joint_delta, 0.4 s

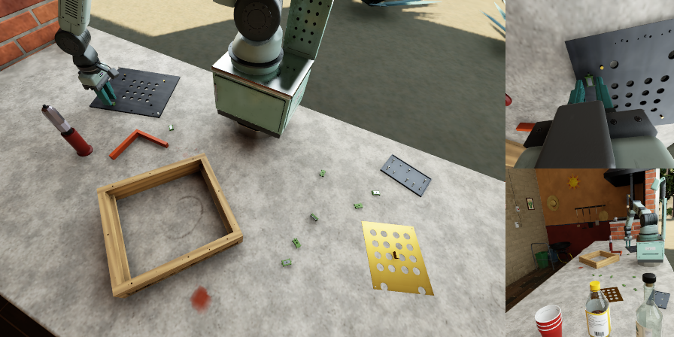R joints 71 62 6 88 -11 31 14, 212 -522 34, 0 0 -100, -95 -31 0, 24. Camera 604 231 644, -51 -19 -84, -44 89 6

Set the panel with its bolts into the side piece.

R506513510496479494516500
